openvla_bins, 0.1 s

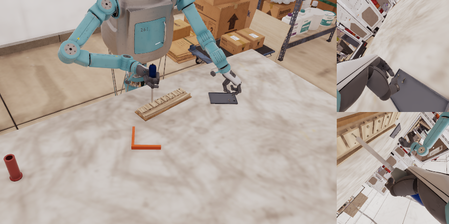R -64 -127 1536, 27 64 -72, 96 -14 24, 0, tips 37 63 103, 19 34 73, 6 33 72. L 335 -97 1740, -6 77 64, -95 -24 19, 0, tips 18 -36 107, 18 -58 108, 6 -43 74. Base. Camera 1060, 6 -77 -64

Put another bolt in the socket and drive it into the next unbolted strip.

128 128 129 128 128 128 0 128 128 128 128 128 128 128 128 128 128 128 128 128 128 128 0 128 128 128 128 128 128 128 128 128 128 128 128
